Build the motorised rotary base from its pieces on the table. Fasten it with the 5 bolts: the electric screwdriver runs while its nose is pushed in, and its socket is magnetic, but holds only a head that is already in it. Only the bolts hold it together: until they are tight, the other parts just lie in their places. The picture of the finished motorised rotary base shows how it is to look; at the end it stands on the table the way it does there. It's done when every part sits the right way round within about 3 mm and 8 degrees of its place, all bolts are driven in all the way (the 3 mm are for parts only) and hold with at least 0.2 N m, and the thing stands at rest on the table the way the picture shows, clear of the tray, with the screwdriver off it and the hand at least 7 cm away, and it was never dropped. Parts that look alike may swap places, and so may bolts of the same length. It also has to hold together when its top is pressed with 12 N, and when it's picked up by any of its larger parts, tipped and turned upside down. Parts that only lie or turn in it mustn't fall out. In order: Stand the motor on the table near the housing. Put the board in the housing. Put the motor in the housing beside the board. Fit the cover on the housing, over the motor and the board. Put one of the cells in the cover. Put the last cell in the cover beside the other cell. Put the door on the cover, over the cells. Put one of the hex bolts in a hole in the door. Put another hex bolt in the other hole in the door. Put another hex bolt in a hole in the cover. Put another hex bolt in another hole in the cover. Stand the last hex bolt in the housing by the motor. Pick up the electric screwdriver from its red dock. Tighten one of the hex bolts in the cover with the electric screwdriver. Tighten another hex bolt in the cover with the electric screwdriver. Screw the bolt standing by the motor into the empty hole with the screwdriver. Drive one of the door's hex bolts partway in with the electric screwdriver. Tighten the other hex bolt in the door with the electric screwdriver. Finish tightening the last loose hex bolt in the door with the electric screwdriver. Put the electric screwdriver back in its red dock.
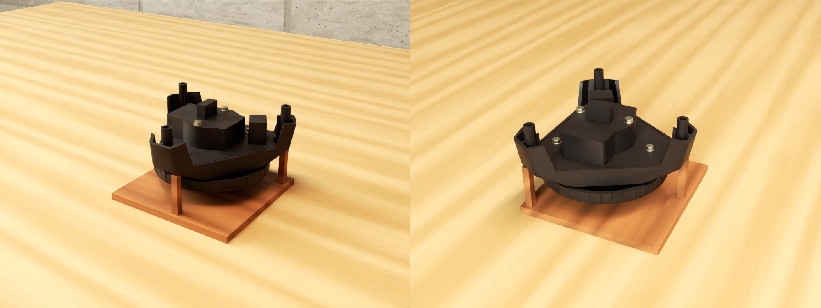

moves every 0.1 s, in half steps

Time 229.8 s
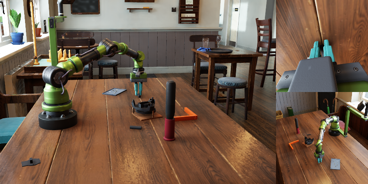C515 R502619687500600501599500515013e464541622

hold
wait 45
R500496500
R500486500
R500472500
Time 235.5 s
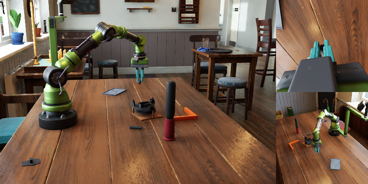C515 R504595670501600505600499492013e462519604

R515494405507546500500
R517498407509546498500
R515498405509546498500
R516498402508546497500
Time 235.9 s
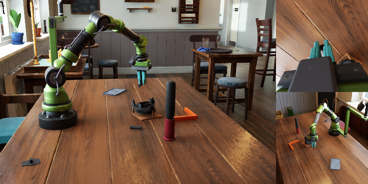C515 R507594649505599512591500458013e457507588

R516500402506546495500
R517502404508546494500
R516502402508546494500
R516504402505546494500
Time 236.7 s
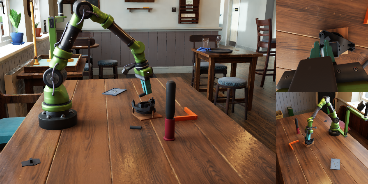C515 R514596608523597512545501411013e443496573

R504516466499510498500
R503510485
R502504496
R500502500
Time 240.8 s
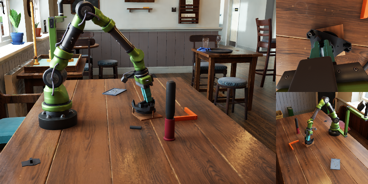C515 R514604603525596511541500409013e446497573

hold
hold
hold
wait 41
R500498500
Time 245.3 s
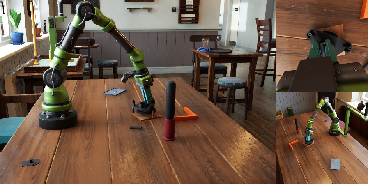C515 R514604603525596511541500409020e446497573

R500488500
R499478498
R497474492500504500500
R495474486500514500500
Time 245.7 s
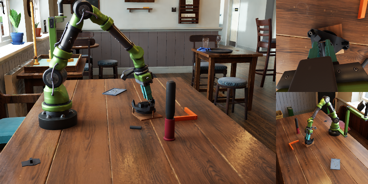C515 R513600602525596511540500408020e443496572

R490480477499540498500
R488486469500564497505
R486488465500578497500
R485492464500586497500
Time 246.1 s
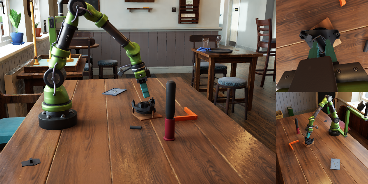C515 R511596596529596499498500400020e437493575

R485496464499590496500
R486498463498590497500
R486500463498590497500
R484500462498590497500
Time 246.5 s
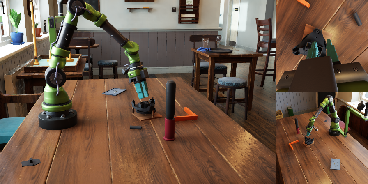C515 R507596588524595479436500424025e436493580

R484500462496590498500
R485500461496588498500
R485500464496588498500
R485502464496588498500e531514504
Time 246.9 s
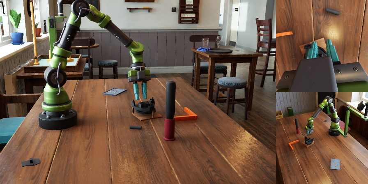C515 R504595580506594466402500481025e440495583

R485502464496588501500
R485500461496588501500
R486500463496588501500
R486500463497588502500
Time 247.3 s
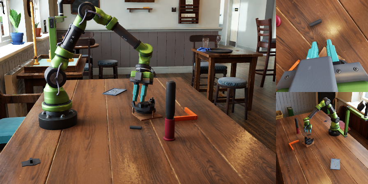C515 R501596572482593467412500547025e447499583

R484502462497588502500
R484502462497588502500
R486506463498588504500
R486512463500586503500
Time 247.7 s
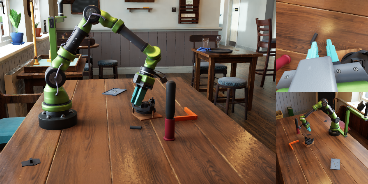C515 R498596563462591485462500592025e454502580

R485526464500584503500
R486542465500576503500
R489554473500550503500
R493556480501524502500
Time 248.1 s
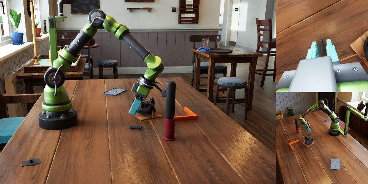C515 R495605556458590506515500599025e460507576

R494542489500508500500
R498524497
R500510500
R500502500500500500500
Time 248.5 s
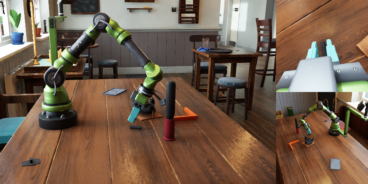C515 R494611555458590508519500598025e464509575

hold
hold
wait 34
R500500500500500497500
R498504501497500487500
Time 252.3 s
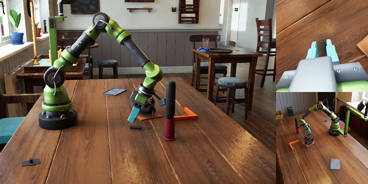C515 R494611555460591508519500598025e463509575

R496510501495500474500
R494516502492500460500
R492520503489500450500
R494522502492500456500
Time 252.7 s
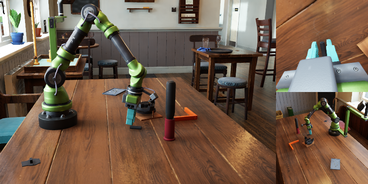C515 R493615555490599502519500598025e452501576

R496524498494500469500
R499522498496500485500
R500516500e504502492
hold
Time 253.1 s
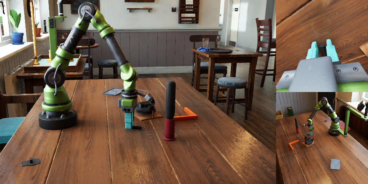C515 R493619555499600500519500598025e450499575

R500504500500500500500
hold
R500500500
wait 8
R500500500500500500492
hold
hold
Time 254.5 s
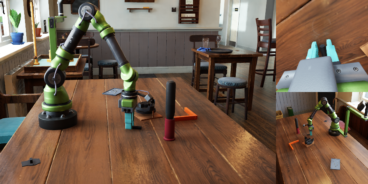C515 R493619555499600500519500598025e450499575

hold
hold
R500500500500500500493
hold
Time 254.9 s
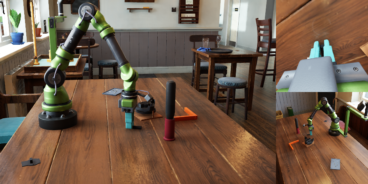C515 R493619555499600500519500598013e450499575

R500500500500500500494
hold
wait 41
R500494500
R500484500
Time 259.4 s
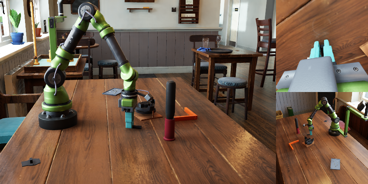C515 R493618555499600500519500598013e450499575

R500472500
R501460502
R502446506500496500500
R507428515501484502500
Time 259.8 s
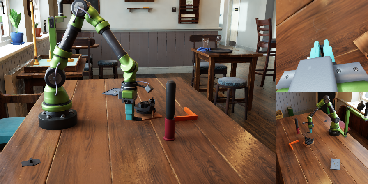C515 R493608556500600500516500599013e443496575

R511422521500462503500
R516434528499436506500
R518452534499418506500
R520472535499412506500
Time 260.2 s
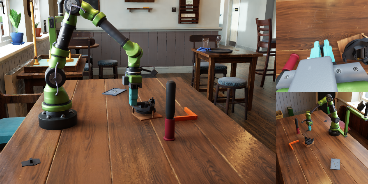C515 R496595563497600499466500594013e435493575

R520488535498412507500
R518498534496410505500
R518500537497410502500
R518502537497410502500
